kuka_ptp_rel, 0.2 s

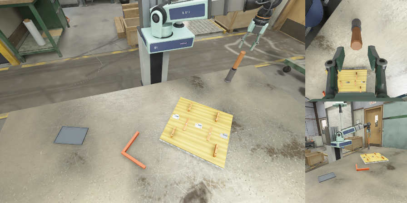R joints -43 105 54 54 0 -105 85, 452 374 258, 0 -1 -100, 67 74 -1, 48. Torso joints 605. Base. Camera 1029 -334 670, -61 16 -77, 26 96 -1

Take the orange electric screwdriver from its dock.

PTP_REL {A1 0.00, A2 -0.29, A3 -0.4, A4 -0.4, A5 0.00, A6 0.30, A7 1.80}
